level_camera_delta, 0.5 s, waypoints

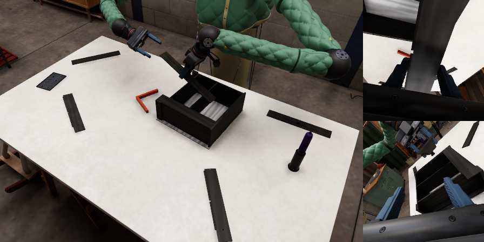R -135 703 1174, 81 23 -54, -58 46 -67, 75. L 17 728 1010, -44 89 11, -54 -16 -82, 53. Base. Camera 1758, 0 71 70, 100 0 0

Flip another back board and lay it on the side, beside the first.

R465504532540511515504 L512571477474499467490 B500500500
